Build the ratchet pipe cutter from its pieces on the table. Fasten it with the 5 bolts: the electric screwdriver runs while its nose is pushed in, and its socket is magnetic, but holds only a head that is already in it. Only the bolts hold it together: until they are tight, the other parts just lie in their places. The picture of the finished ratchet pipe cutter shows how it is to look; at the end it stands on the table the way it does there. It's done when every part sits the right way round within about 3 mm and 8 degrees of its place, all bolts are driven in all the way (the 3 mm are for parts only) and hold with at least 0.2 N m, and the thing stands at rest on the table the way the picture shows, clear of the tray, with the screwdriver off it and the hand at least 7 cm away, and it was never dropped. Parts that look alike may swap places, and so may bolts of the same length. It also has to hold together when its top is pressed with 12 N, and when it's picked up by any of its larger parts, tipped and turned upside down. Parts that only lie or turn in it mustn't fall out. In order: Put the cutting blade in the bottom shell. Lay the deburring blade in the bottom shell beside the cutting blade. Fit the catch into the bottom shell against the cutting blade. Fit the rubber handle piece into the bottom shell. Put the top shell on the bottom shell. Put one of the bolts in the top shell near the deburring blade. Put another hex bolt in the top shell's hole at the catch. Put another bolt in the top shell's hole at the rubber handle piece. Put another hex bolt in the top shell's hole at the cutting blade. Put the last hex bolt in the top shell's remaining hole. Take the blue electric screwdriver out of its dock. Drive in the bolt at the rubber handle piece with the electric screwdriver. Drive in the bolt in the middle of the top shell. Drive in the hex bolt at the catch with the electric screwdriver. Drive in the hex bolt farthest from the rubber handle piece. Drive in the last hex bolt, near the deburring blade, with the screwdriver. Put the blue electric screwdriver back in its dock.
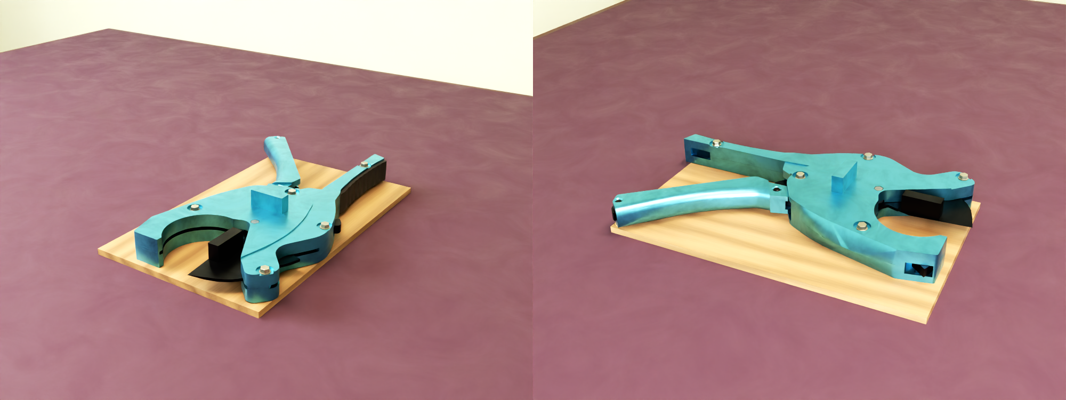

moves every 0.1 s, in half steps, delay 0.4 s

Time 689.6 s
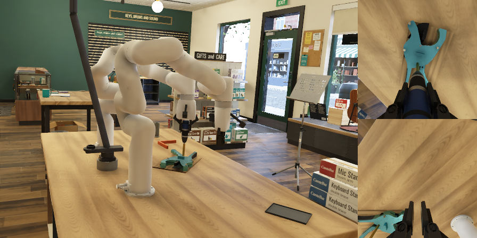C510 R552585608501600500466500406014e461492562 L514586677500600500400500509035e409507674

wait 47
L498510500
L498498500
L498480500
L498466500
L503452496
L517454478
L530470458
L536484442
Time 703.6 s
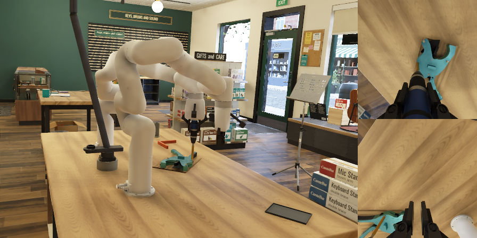C510 R552585608501600500466500406014e461492562 L525583661501600499400501509035e418513670

L500510500
L500510500
L498510500
L498512500
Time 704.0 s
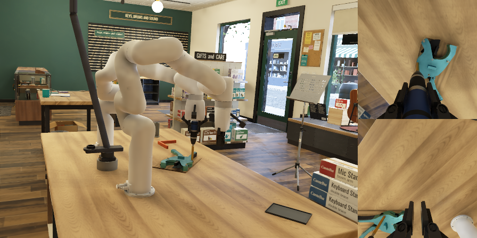C510 R552585608501600500466500406014e461492562 L525584661501600499400501509035e418513670

hold
hold
L498512500
hold
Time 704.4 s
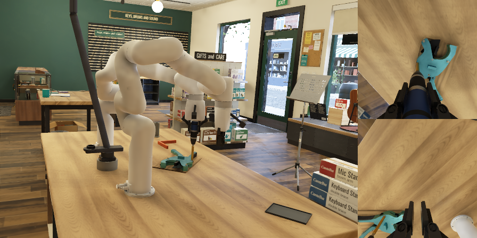C510 R552585608501600500466500406014e461492562 L525585662501600499400501509035e418513670

hold
L498512500
hold
hold
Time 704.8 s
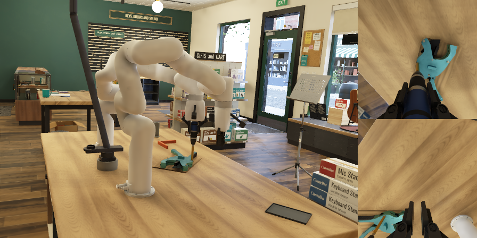C510 R552585608501600500466500406014e461492562 L525585662501600499400501509035e418513670

L498512500
hold
L500512500
L500512500
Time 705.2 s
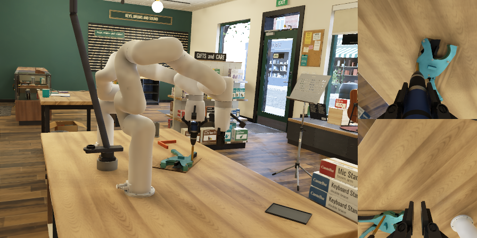C510 R552585608501600500466500406014e461492562 L525585662501600499400501509035e418513669

L498512500
L498512500
hold
L498512500
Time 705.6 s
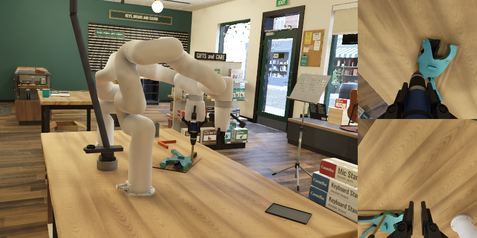C510 R552585608501600500466500406014e461492562 L525585662500600499400501509035e419513669

hold
L498512500
hold
L498512500
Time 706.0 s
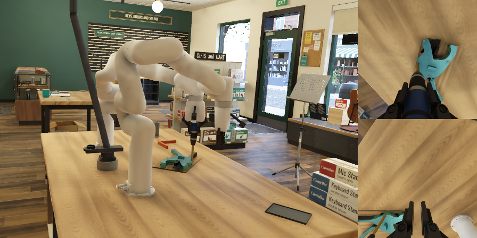C510 R552585608501600500466500406014e461492562 L525586662501600499400501509035e419513669

L498514500
hold
hold
hold
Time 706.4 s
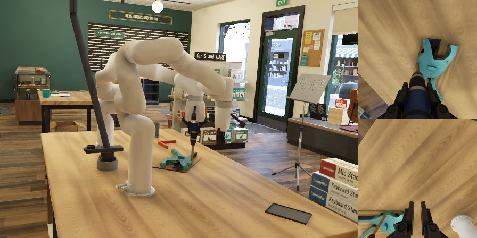C510 R552585608501600500466500406014e461492562 L525586662501600499400501509035e418513669

hold
hold
L500512500
hold
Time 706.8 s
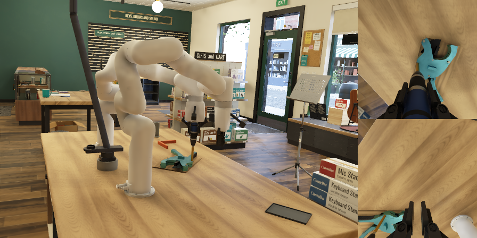C510 R552585608501600500466500406014e461492562 L525586662501600499400501509035e418513669

L498512500
L498514500
hold
hold
